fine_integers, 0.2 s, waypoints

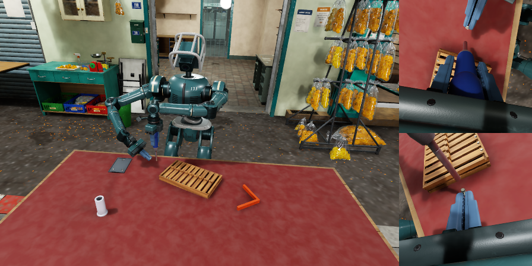R 463 -123 833, 20 85 -49, 92 -33 -21, 2. L 472 -74 957, 0 -1 -100, -99 16 0, 36. Base. Camera 1544 399 1625, -87 -18 -47, -22 98 3
46338,-12290,83309,-18922,-11656,-9189,172,47179,-7396,95718,20295,-23834,88,3552,0,0,0

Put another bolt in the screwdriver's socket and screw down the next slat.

46508,-10405,81545,-17618,-13191,-10699,0,47178,-7395,95844,20291,-23834,81,0,0,0,0
